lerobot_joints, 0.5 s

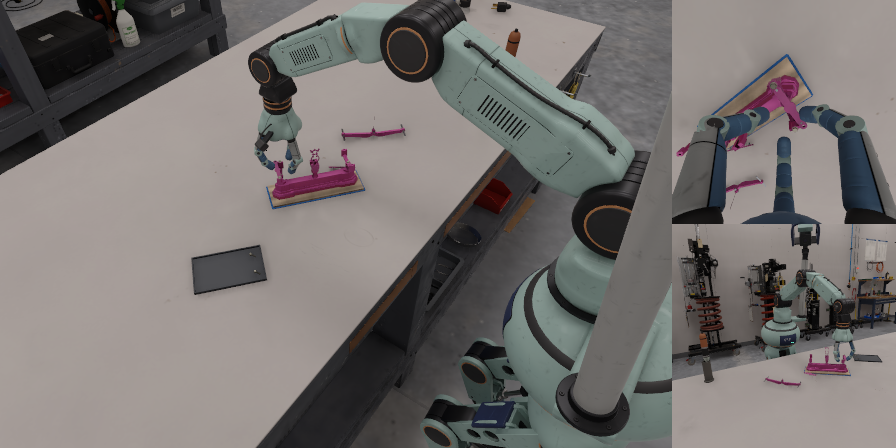R joints 0 53 58 0 59 13, 636 5 87, 0 0 -100, 98 -21 0, 40, tips 0 -27 146, 25 14 147, -24 14 146. Torso joints 253. Base. Camera -14 649 836, 42 -54 -73, -79 -61 -1
{"j1.pos": -0.4, "j2.pos": 52.9, "j3.pos": 58.5, "j4.pos": -0.3, "j5.pos": 59.5, "j6.pos": 12.9, "grip.pos": 28, "thumb_x.pos": 0.0, "thumb_y.pos": -27.5, "thumb_z.pos": 146.1, "index_x.pos": 24.6, "index_y.pos": 14.1, "index_z.pos": 146.8, "middle_x.pos": -24.2, "middle_y.pos": 14.0, "middle_z.pos": 146.5, "t1.pos": 253.0, "forward.pos": 0.0, "left.pos": 0.0, "turn_left.pos": 0.0}

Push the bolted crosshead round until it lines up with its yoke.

{"j1.pos": -0.3, "j2.pos": 52.8, "j3.pos": 58.7, "j4.pos": -0.3, "j5.pos": 59.4, "j6.pos": 12.8, "grip.pos": 17, "thumb_x.pos": 0.0, "thumb_y.pos": -27.5, "thumb_z.pos": 146.1, "index_x.pos": 16.7, "index_y.pos": 10.1, "index_z.pos": 143.9, "middle_x.pos": -23.8, "middle_y.pos": 13.8, "middle_z.pos": 146.4, "t1.pos": 253.0, "forward.pos": 0.0, "left.pos": 0.0, "turn_left.pos": 0.0}
